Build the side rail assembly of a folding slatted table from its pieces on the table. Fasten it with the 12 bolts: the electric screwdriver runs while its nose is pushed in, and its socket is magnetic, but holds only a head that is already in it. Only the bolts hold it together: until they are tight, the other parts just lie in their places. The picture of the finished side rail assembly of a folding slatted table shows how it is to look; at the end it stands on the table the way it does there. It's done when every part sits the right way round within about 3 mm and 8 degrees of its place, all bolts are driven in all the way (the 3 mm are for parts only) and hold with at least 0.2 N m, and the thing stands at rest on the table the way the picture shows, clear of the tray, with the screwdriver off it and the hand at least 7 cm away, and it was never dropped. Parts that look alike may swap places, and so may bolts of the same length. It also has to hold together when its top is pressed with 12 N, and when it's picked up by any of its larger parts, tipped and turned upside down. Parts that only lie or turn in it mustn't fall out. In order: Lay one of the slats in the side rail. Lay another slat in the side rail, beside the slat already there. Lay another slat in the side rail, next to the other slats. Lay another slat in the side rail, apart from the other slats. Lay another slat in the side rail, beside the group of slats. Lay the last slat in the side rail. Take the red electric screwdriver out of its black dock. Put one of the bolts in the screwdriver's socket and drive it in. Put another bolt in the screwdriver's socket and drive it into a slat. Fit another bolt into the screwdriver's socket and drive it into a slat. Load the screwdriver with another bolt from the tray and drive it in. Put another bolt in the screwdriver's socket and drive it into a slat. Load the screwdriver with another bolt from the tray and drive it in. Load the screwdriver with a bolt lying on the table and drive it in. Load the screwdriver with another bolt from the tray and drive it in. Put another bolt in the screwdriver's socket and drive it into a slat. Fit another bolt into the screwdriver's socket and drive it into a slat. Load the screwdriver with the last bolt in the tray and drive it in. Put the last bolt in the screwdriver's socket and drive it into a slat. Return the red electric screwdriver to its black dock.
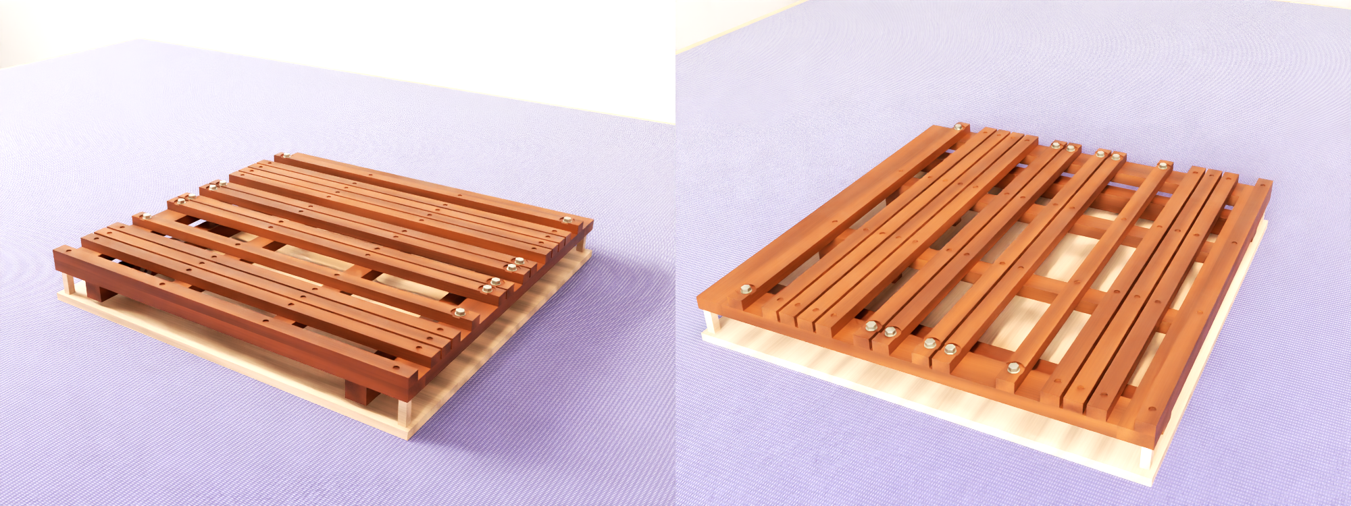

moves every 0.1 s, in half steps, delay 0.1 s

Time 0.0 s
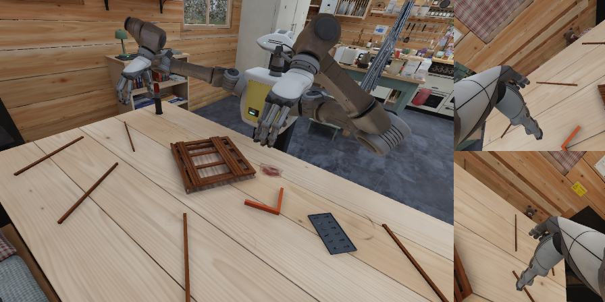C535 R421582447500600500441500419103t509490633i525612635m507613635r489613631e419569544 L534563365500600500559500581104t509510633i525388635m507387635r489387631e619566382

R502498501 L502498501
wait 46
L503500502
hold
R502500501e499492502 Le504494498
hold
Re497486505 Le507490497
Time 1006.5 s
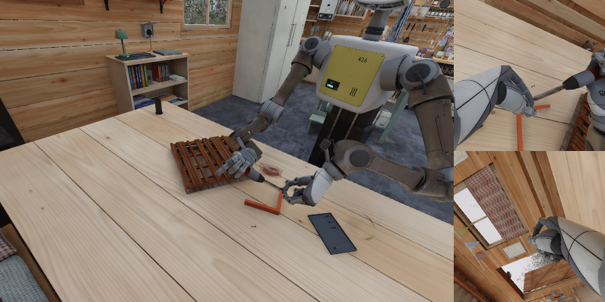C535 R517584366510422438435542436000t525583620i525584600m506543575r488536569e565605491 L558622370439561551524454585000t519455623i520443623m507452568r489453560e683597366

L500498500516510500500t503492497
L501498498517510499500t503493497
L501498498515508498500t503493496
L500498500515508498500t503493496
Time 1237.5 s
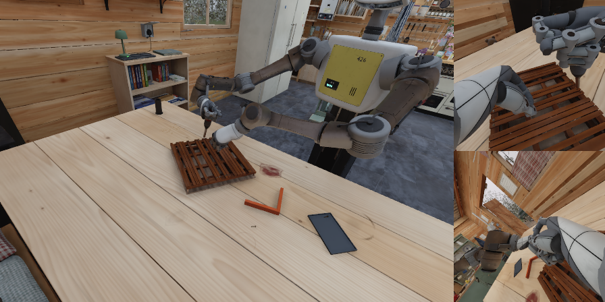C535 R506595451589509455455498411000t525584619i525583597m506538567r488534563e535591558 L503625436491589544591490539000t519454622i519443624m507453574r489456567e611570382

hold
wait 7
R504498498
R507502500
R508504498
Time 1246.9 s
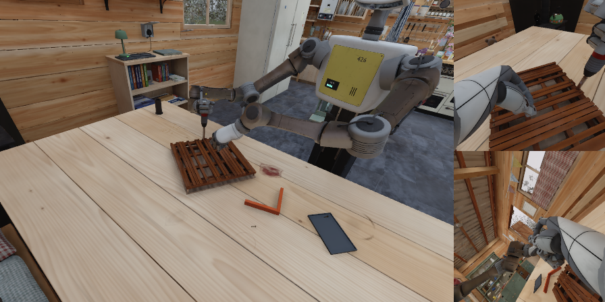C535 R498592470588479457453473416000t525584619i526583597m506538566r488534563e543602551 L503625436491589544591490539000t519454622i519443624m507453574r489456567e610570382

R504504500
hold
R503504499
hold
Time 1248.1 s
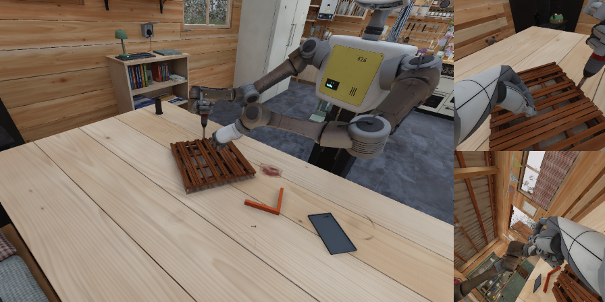C535 R498593469588479457453473416000t525584619i526583597m506538566r488534562e543603551 L503625436491589544591490539000t519454622i519443624m507453574r489456567e610570382

hold
hold
hold
hold
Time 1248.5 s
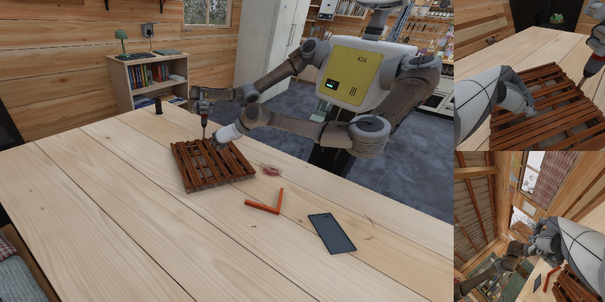C535 R498593470588479457453473416000t525584619i526583597m506538566r488534563e543602551 L503625436491589544591490539000t519454622i519443624m507453574r489456567e610570382

hold
hold
hold
Rm500502496r499503496
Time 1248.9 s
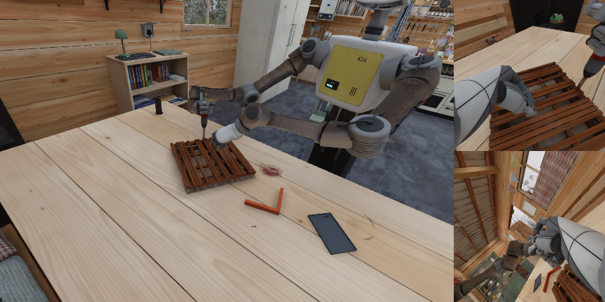C535 R498593470588479458453473416000t525584619i526583597m506538566r488533562e543602550 L503625436491589544591490539000t519454622i519443624m507453574r489456567e610570382

R503504499
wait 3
R503506499
hold
hold
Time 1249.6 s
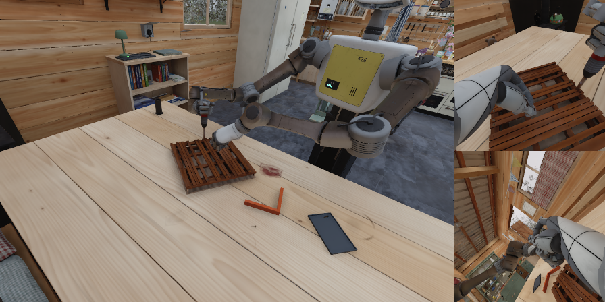C535 R498593470588480457453473416000t525584619i526583597m506538565r488533562e543603551 L503625436491589544591490539000t519454622i519443624m507453574r489456567e610570382

L512500491500502500500
L528502480500504500500
L548506466499510502500e536494459
L561510457496520502500
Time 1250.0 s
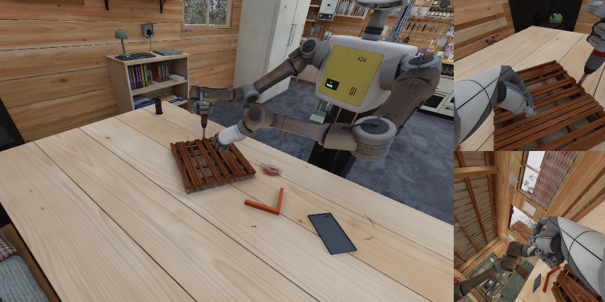C535 R498593470588480457453473416000t525584619i526583597m506538565r488533562e543603551 L507626433492589544592490537000t519454622i519443624m507453574r489456567e613570380

L565510453496528502500
L564510452497534501500
R502504501 L563508454497538501500
L562506455496538502500
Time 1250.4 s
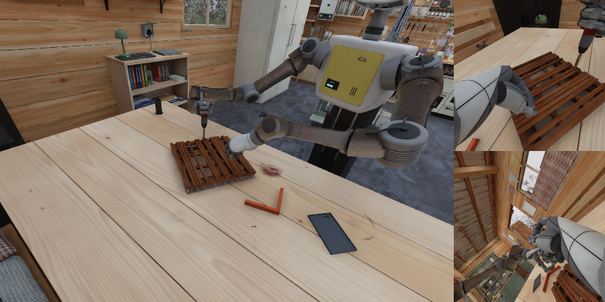C535 R498593470588480457453473416000t525584619i526583597m506538565r488533562e543602551 L522628423500591542599493514000t519454622i519443624m507453574r489456567e626565366

L562506455496538502500e533444461
L563506454496538502500
L563504454496538502500t500499500m500500501
L564504455497538501500t500502500i500499499m500500502r500501502
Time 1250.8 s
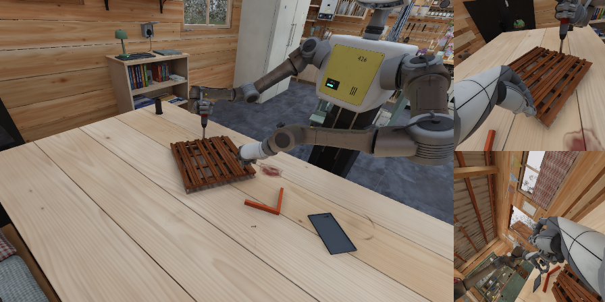C535 R498593470588480457453473416000t525584619i526583597m506538565r488533562e543602550 L535630413509592537599496487000t519454622i519443624m507453574r489456567e634554358

L563502456497538501500t499504500i499497500m500500505r500501504
L562504458496538502500t500502500i500499500m500500506r500501504
L562504458496540502500t499504501i499498501m500500502r500500503
L564504459496540502500i500499500m500499502
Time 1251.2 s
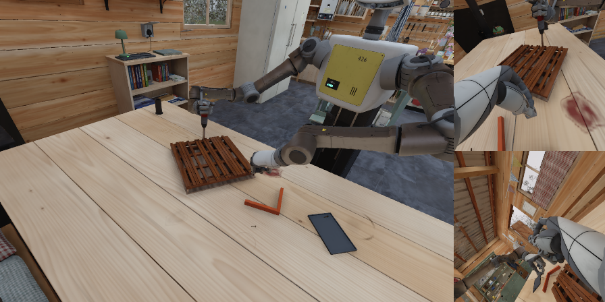C535 R498593470588480457453473416000t525584619i526583597m506538565r488533562e543602550 L548631404516594531592497461000t518457622i519441624m507454579r489457571e641550354

L565504457497540501500
L563504456496538500500t500500499
L562504458495538501500t500501500i500499500
L562504458496538502500e524502491
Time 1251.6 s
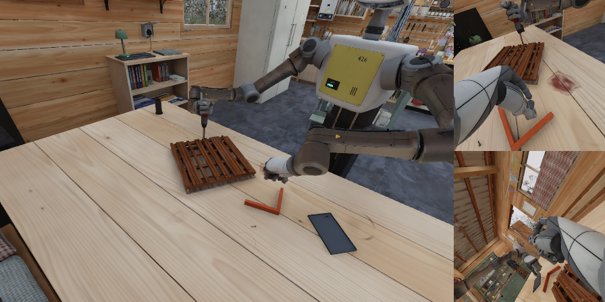C535 R498593469588480457453473416000t525584619i526583597m506538565r488533562e543602550 L562632394521595523578497437000t518459622i519439624m507453580r489457572e650552351

L563504456497538501500
L563504456497538501500
L562504458496538502500
L564506459495540501500
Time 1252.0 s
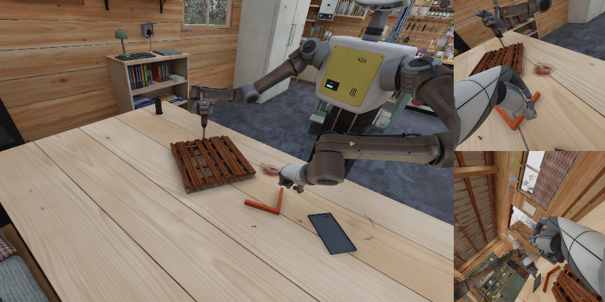C535 R498593469588480457453473416000t525584619i526583597m506538565r488533562e543603551 L575633385524596514558497419000t518460623i519439624m507453581r489457572e656552349

L562506458495540501500e514494497
L562508458496538500500
L562514458497538501500
L563522456496536502500
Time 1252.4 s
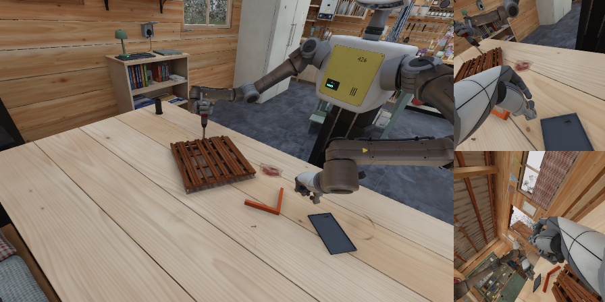C535 R498593469588480457453473416000t525584619i526583597m506538565r488533562e543603551 L589636376525597504534495406000t518460623i519439624m507453581r489457572e662551348

L556532461495530501500
L546542469496522500500
L530542481498512499500
L514530492
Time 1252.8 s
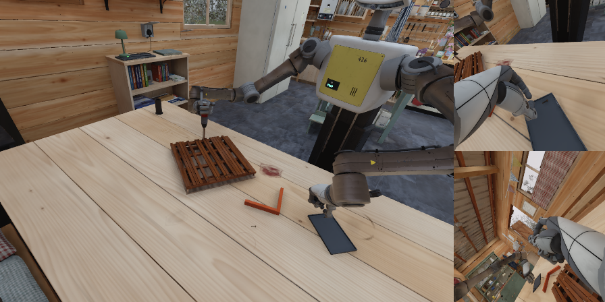C535 R498593469588480457453473416000t525584619i526583597m506538565r488533562e543603551 L598644369524597498518494402000t518460623i519439624m507453581r489457572e665554348

L503518499e486508503
L499512502
L501508503500502500500
L502506501
